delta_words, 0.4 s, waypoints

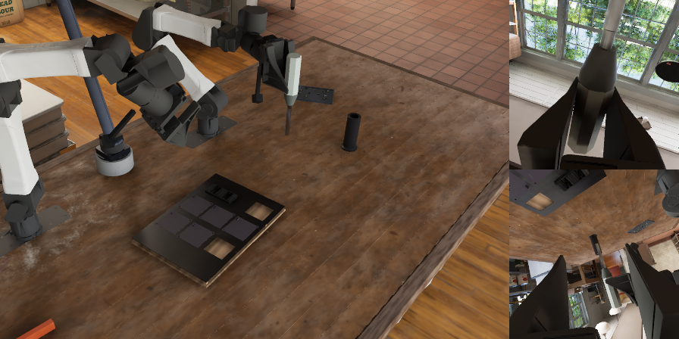R -154 637 964, 47 72 51, -60 -17 79, 66. L 113 619 1160, 56 3 -83, 83 0 56, 34. Camera 883, 2 60 80, 100 -4 0

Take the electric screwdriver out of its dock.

R up 29 away 8 tipnear 1 ccw 11 tipright 12 L left 77 down 19 near 50 cw 25 close 10
